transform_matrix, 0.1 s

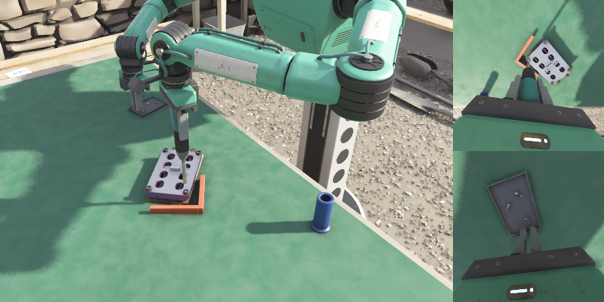R 503 -309 793, 0 0 -100, -13 99 0, 9. L 594 160 986, -1 0 -100, -16 -99 0, 34. Base. Camera 975 887 1527, -46 -66 -59, -82 57 0
right matrix: -0.992 -0.129 0.005 0.503 -0.129 0.992 -0.001 -0.309 -0.005 -0.002 -1.000 0.793; gripper: 0.009
left matrix: 0.987 -0.163 -0.009 0.594 -0.163 -0.987 -0.002 0.160 -0.008 0.003 -1.000 0.986; gripper: 0.034
base: 0.000 0.000 0.000

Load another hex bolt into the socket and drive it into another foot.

right matrix: -0.990 -0.138 0.004 0.499 -0.138 0.990 -0.001 -0.310 -0.004 -0.001 -1.000 0.791
left matrix: 0.986 -0.164 -0.008 0.594 -0.164 -0.986 0.005 0.160 -0.008 -0.003 -1.000 0.987; gripper: 0.024
